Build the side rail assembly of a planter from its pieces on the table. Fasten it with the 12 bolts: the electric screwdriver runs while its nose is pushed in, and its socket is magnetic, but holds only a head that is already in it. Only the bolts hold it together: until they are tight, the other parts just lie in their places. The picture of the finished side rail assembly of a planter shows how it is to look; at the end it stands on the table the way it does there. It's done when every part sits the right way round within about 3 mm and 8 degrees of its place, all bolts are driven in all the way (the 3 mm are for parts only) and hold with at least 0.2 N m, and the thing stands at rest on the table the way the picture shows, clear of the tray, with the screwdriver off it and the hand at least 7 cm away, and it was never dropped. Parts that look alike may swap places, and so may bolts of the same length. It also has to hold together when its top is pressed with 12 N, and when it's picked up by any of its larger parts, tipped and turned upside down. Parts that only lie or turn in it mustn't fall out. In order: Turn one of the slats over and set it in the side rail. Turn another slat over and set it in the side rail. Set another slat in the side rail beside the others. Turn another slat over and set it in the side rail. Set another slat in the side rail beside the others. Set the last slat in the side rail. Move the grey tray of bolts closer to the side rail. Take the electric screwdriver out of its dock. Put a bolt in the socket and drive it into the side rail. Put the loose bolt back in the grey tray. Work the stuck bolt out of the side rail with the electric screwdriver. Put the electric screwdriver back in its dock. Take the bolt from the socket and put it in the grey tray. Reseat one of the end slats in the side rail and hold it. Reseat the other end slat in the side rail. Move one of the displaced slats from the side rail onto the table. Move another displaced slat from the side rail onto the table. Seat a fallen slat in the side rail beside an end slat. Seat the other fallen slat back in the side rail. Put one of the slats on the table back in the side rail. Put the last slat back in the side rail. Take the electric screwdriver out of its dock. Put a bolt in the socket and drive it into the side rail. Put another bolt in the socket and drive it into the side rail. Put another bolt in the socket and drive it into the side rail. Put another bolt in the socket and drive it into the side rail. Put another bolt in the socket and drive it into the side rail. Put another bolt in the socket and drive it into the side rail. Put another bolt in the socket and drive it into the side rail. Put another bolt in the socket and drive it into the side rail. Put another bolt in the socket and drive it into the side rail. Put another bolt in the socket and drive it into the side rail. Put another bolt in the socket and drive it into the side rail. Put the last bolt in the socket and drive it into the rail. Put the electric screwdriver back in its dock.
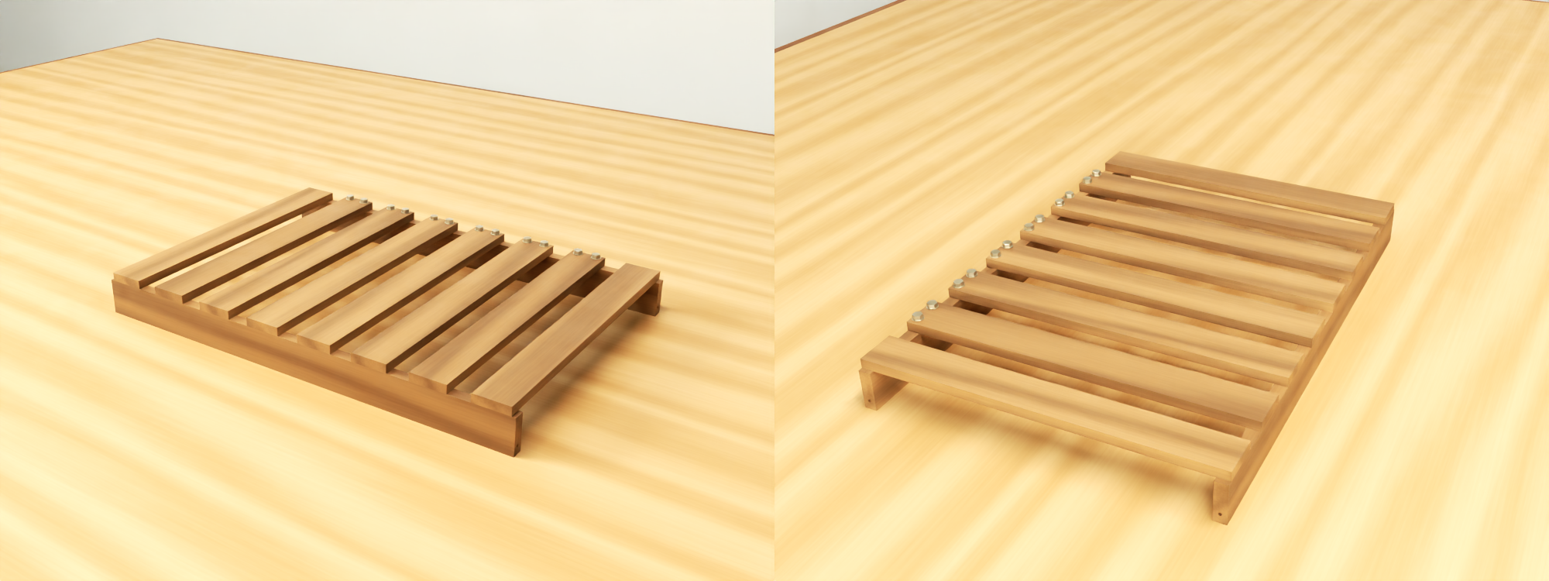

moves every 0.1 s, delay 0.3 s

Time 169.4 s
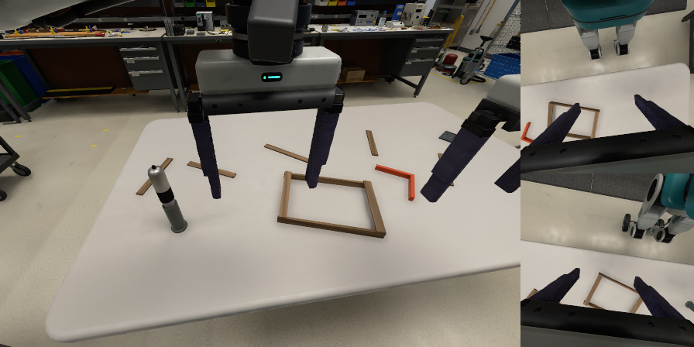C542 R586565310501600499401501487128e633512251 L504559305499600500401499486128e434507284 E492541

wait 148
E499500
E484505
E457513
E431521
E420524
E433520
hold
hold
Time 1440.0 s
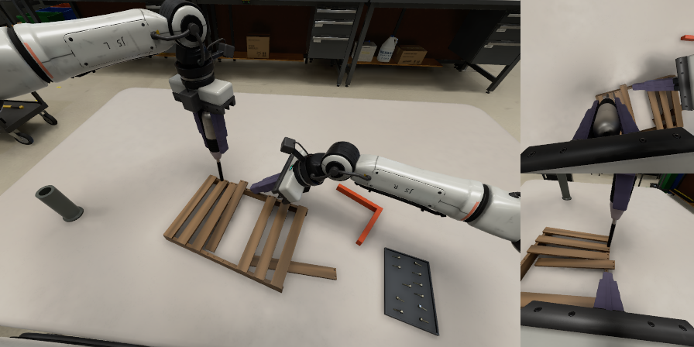C548 R495620340435570529541500591000e598564277 L471591350505600502586496450036e410526302 E506548

hold
hold
hold
hold
hold
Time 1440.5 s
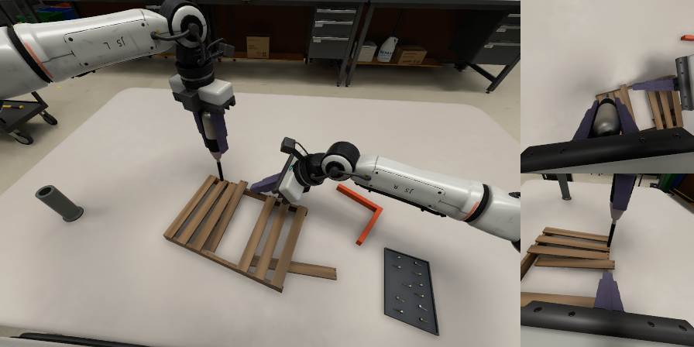C548 R495620340435570529541500591000e598564277 L471591350505600502586496450036e410526302 E506548

hold
hold
hold
hold
hold
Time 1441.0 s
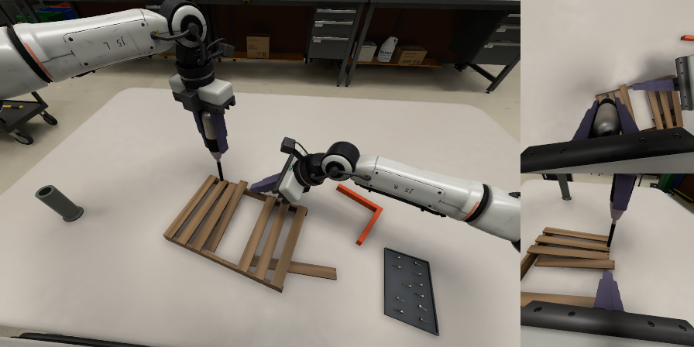C548 R495620340435570529541500591000e598564277 L471591350506600502586496450036e410526302 E506548

hold
hold
hold
hold
hold
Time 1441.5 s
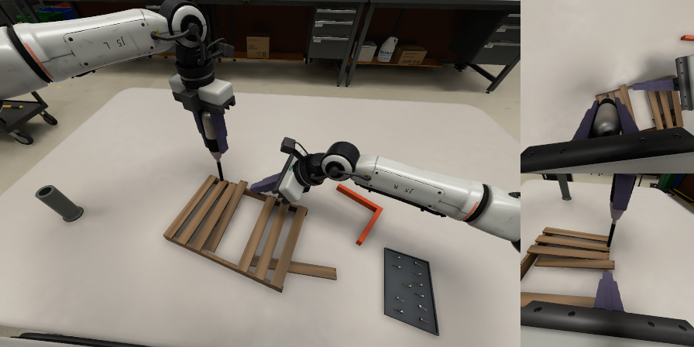C548 R495620340435570529541500591000e598564277 L471591350505600502586496450036e410526302 E506548

hold
hold
hold
hold
hold
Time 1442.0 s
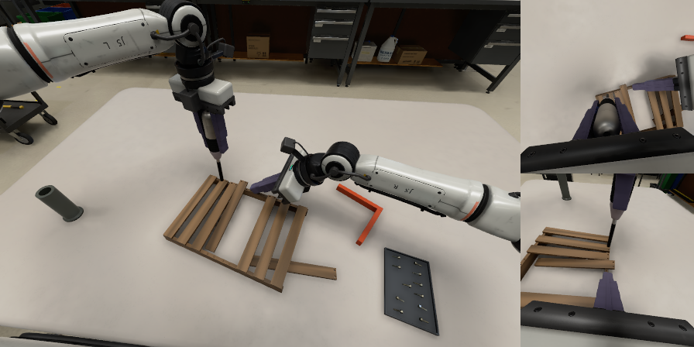C548 R495620340435570529541500591000e598564277 L471591350505600502586496450036e410526302 E506548

hold
hold
hold
hold
hold
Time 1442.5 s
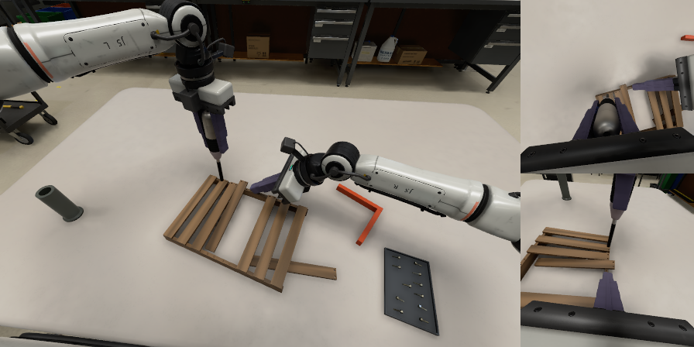C548 R495620340435570529541500591000e598564277 L471591350505600502586496450036e410526302 E506548

hold
hold
hold
hold
hold
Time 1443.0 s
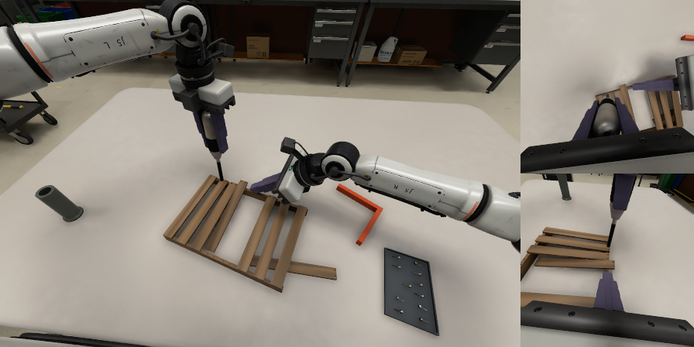C548 R495620340435570529541500591000e598564277 L471591350505600502586496450036e410526302 E506548

hold
hold
hold
hold
hold
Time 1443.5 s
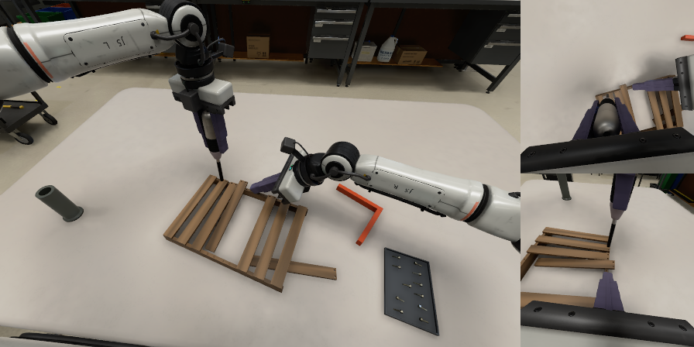C548 R495620340435570529541500591000e598564277 L471591350506600502586496450036e410526302 E506548

hold
hold
hold
hold
hold
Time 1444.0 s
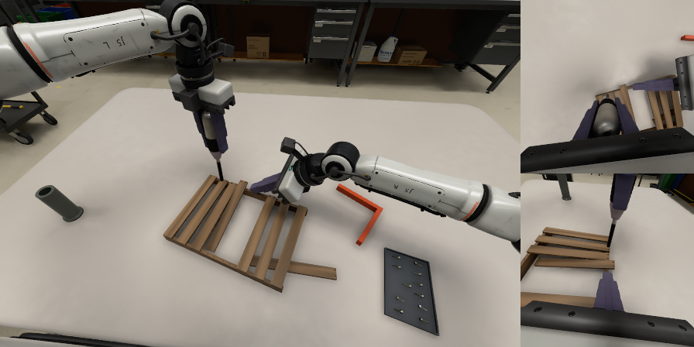C548 R495620340435570529541500591000e598564277 L471591350505600502586496450036e410526302 E506548

hold
hold
hold
hold
hold
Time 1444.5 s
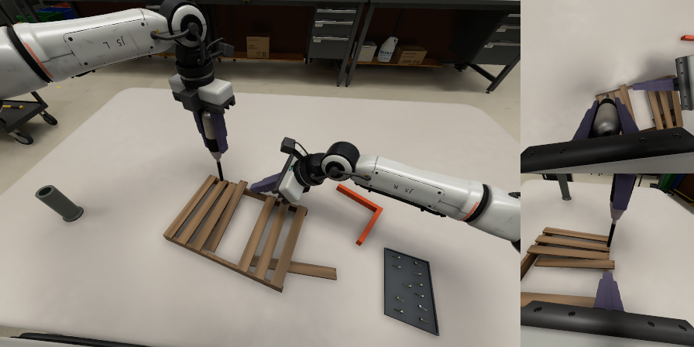C548 R495620340435570529541500591000e598564277 L471591350505600502586496450036e410526302 E506548

hold
hold
hold
hold
hold
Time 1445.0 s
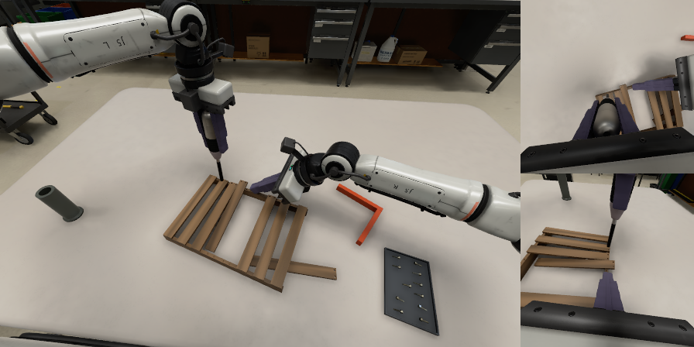C548 R495620340435570530541500591000e598564277 L471591350505600502586496450036e410526302 E506548

hold
hold
hold
hold
hold
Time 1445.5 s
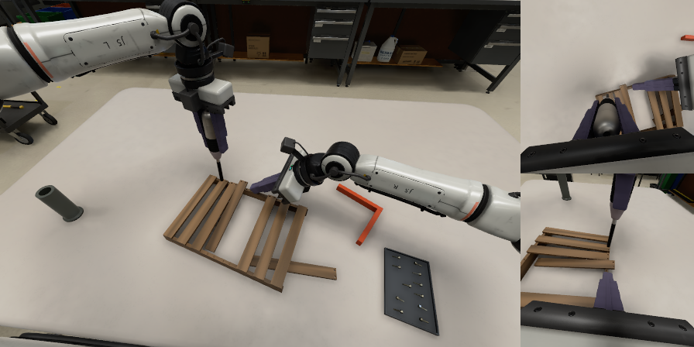C548 R495620340435570530541500591000e598564277 L471591350505600502586496450036e410526302 E506548

L506487499497500493500
R505530497 L506489499497500495500
L506492499498500496500
R505528497 L505494499498500496500
R505527496 L505496499498500496500
